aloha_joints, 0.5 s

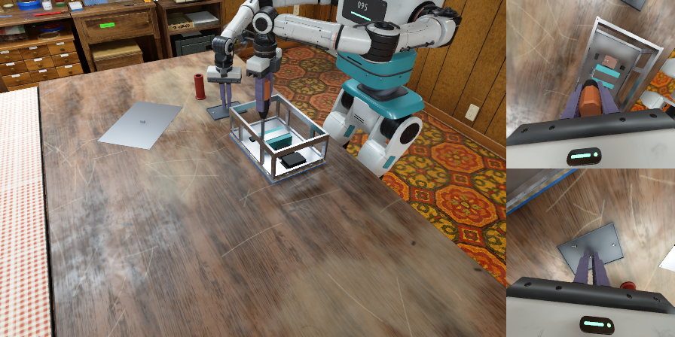R joints 84 31 -104 66 -90 76 -21, 558 -244 785, -4 -6 -100, 85 -53 0, 9. L joints 94 14 -88 63 -87 95 -9, 566 85 960, 0 0 -100, -85 -53 0, 34. Torso joints 342. Base. Camera 1041 936 1522, -35 -68 -65, -89 46 0
[1.649, 0.248, -1.529, 1.098, -1.527, 1.655, -0.165, 0.26, 1.463, 0.534, -1.807, 1.159, -1.563, 1.332, -0.370, 0.07, 0.342, 0.000, 0.000, 0.000]

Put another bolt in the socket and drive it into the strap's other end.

[1.651, 0.248, -1.528, 1.099, -1.526, 1.656, -0.164, 0.19, 1.494, 0.605, -1.805, 1.240, -1.564, 1.352, -0.364, 0.07, 0.342, 0.000, 0.000, 0.000]
